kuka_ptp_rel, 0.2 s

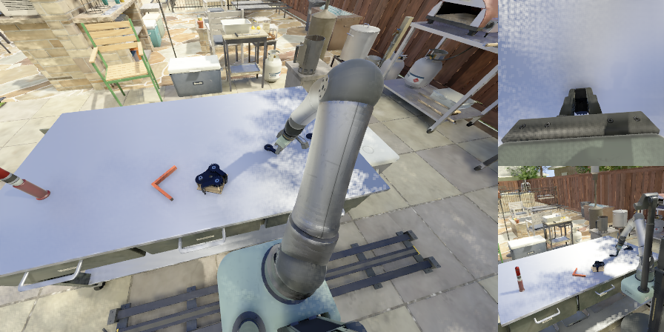R joints 29 32 9 108 13 33 -68, 545 -156 32, 20 15 -97, -57 82 1, 20. Torso joints 406. Base. Head -13 52. Camera 6 133 651, 60 -14 -78, -23 -97 0

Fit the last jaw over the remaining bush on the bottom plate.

PTP_REL {A1 -0.73, A2 -1.37, A3 -0.57, A4 -0.51, A5 -0.80, A6 1.76, A7 0.97}
GRIP(8.9)
